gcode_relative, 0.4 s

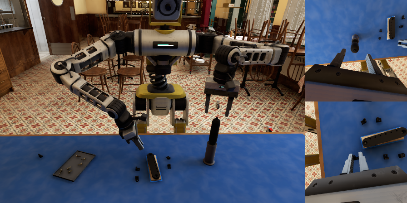R 354 -116 46, -6 43 -90, 99 10 -1, 17. L 409 172 245, 0 0 -100, -34 -94 0, 62. Base. Camera 1024 -98 588, -90 4 -44, 4 100 2

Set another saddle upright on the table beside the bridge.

T1 G91 G1 X27.6 Y-13.1 Z-4.1 A16.2 B2.2 C15.4 S11.0
